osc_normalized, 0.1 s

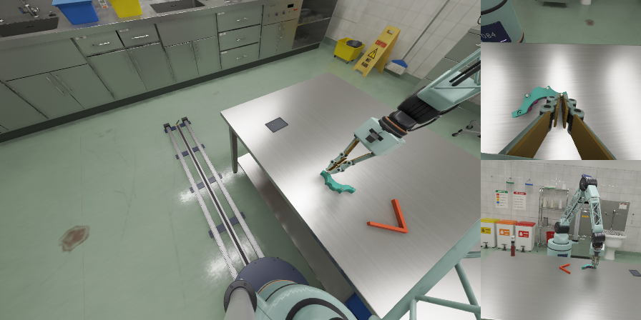R 582 157 52, -36 25 -90, 53 85 2, 6. Base. Head 38 56. Camera 36 254 666, 44 35 -83, 62 -79 0

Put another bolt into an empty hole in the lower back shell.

[0.000, 0.000, 0.000, 0.000, 0.000, 0.000, 0.85, 0.000, 0.000, 0.000, 0.000, 0.000]
